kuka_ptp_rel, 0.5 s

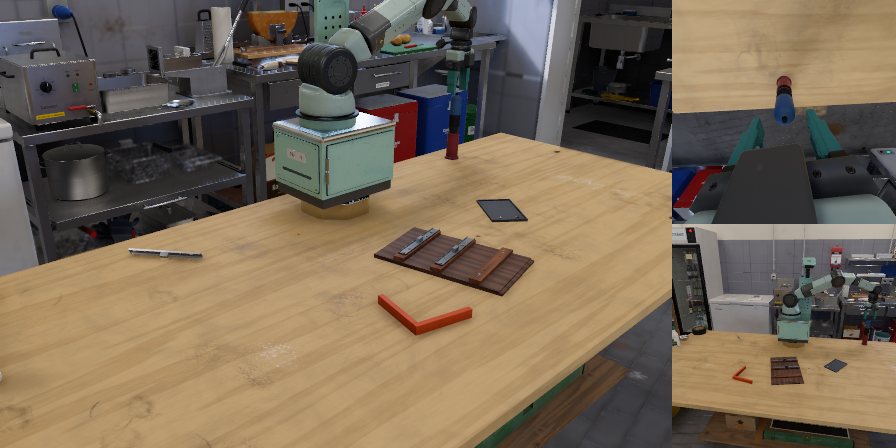R joints -83 59 32 58 -29 70 104, -81 601 240, 0 1 -100, 13 -99 -1, 62. Camera 1220 -1065 647, -69 60 -40, 66 75 0

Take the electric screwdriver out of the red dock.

PTP_REL {A1 0.34, A2 2.75, A3 0.84, A4 1.48, A5 -2.68, A6 -2.87, A7 1.76}
